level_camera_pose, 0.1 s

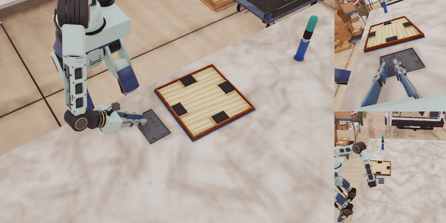R -124 1063 823, 69 57 44, 53 0 -85, 22. Base. Camera 1099, -1 78 63, 100 1 0
R469766456569557544553500415022 B500500500

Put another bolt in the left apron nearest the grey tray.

R469767456568557545555500417011
